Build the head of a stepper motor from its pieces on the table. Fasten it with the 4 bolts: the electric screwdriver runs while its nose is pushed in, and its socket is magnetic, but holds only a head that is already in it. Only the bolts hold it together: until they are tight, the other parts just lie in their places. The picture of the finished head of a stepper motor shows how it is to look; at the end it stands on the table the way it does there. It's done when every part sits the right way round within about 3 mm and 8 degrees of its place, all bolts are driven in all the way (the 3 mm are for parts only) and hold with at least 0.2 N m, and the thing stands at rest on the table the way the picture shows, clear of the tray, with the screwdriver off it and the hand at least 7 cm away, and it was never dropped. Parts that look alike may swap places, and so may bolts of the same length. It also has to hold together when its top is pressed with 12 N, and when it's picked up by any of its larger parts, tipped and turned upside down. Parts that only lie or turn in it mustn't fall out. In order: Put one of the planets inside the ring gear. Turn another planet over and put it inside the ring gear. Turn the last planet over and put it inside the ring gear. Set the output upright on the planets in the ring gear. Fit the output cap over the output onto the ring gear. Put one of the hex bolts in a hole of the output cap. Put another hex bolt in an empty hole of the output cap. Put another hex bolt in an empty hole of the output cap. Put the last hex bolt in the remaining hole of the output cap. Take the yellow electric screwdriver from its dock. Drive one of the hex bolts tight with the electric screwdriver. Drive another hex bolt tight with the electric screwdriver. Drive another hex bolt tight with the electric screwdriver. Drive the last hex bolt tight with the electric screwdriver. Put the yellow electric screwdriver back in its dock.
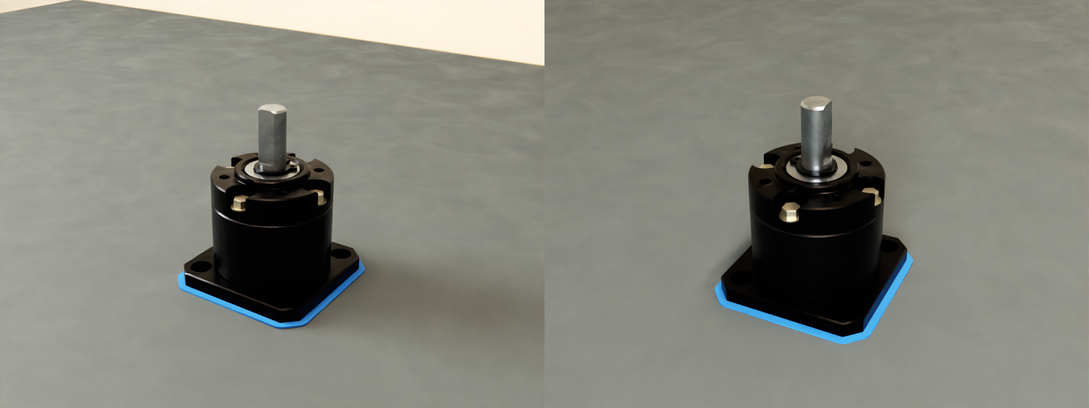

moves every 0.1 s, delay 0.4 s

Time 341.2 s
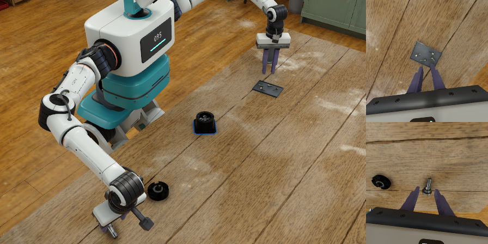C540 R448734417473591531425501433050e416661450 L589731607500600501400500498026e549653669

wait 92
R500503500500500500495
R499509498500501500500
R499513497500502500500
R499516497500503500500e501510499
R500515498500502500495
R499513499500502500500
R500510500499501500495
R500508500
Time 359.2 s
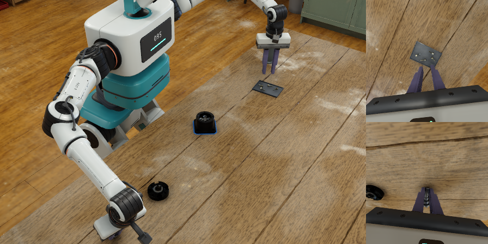C540 R448746416474591532423500437015e418666449 L589731607500600501400500498026e549653669

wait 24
R500498500
R500491500501499499500
R500482503503498498500
R505474511507493495500
R511473520511488491500
R516477528514485487500 L500500500
R520482535516483484500
R523486540517481481500
R524490542518479478500
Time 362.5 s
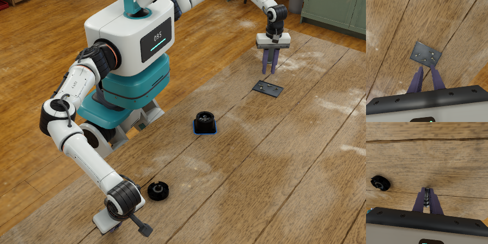C540 R450736421478590538430513429015e415664449 L589731607500600501400500498026e549653669

R524493543518479475500
R524494542517480473500
R524494541516481471500
R523494539515482470500
R522494537513483469500
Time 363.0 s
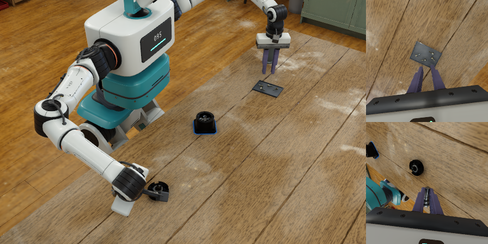C540 R462729442493580559473556421015e411666450 L589731607500600501400500498026e549653669

R522495536512485467500
R522495538511487466500
R523494540510488466500
R523494540508489466500
R522496539507491466500
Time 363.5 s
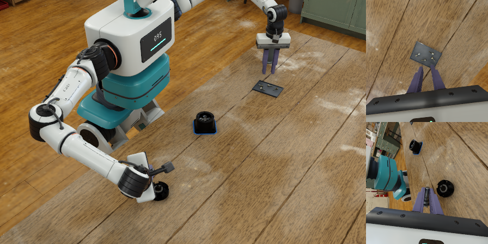C540 R474726464511561578537571440015e406671451 L589731607500600501400500498026e549653669

R521498536505494469500e498502500
R520499532504496473500
R517501529503497477500
R515504526503498481500
R513506521502499484500
